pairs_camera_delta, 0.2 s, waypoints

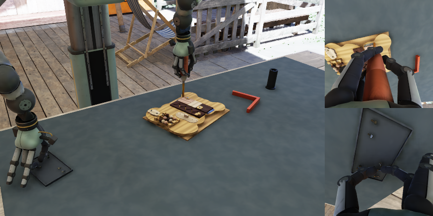R -402 181 946, 1 87 50, -28 48 -83, 7, tips 0 -13 129, 23 100 132, 0 12 131, -23 102 129. L 101 -158 1279, 9 84 54, 85 -34 40, 27, tips 0 15 144, 23 0 146, 0 -30 147, -23 -1 145. Base. Camera 644, 0 -87 -50

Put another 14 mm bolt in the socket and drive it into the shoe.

R: position x=+0 y=+0 z=-1 grip=-1 thumb thumb_x=+0 thumb_y=+0 thumb_z=+0 index index_x=+0 index_y=+3 index_z=-3 middle middle_x=+0 middle_y=+0 middle_z=+0 ring ring_x=+0 ring_y=+1 ring_z=-1 | L: position x=+1 y=-1 z=+0 rotation rx=+0.1 ry=+0.0 rz=+0.1 grip=-15 thumb thumb_x=+0 thumb_y=-17 thumb_z=-8 index index_x=+0 index_y=+0 index_z=+0 middle middle_x=+0 middle_y=+27 middle_z=-9 ring ring_x=+0 ring_y=+1 ring_z=+1 | base forward=+0 left=+0 turn_left=+0.0
